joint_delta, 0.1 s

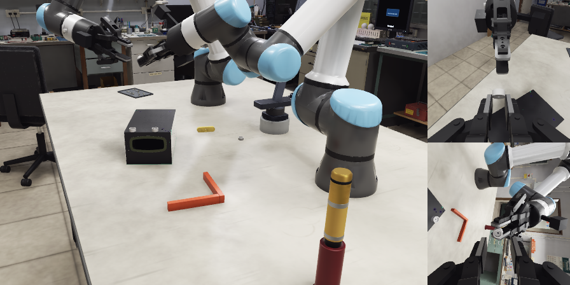R joints 10 26 79 46 29 -61, 507 12 305, -57 78 -26, -14 22 97, 32. L joints 5 -9 141 182 47 -29, 460 89 290, 51 -73 -46, -82 -58 0, 16. Camera 755 1112 471, -40 -84 -36, -91 42 1

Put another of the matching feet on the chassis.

R502497506506497502500 L506517505552493526484
